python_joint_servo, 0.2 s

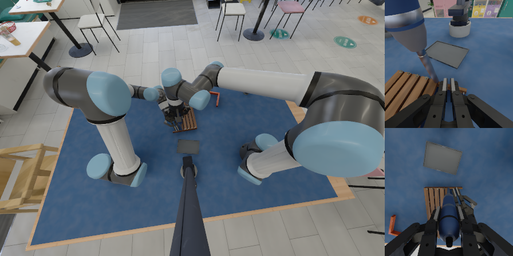R joints 48 1 109 110 90 45, 283 21 216, 0 0 -100, -5 100 0, 30. L joints 19 26 115 89 56 19, 298 54 42, -79 -33 -52, -34 94 -8, 5. Camera -99 -8 842, 43 -6 -90, -13 -99 0
right.servo_j([0.830, 0.016, 1.899, 1.914, 1.573, 0.779])
right.gripper.move(0.030)
left.servo_j([0.328, 0.450, 2.000, 1.562, 0.970, 0.332])
left.gripper.move(0.005)

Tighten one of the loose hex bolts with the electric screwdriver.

right.servo_j([0.829, 0.017, 1.906, 1.924, 1.572, 0.781])
right.gripper.move(0.000)
left.servo_j([0.328, 0.451, 2.005, 1.578, 0.972, 0.333])
left.gripper.move(0.008)
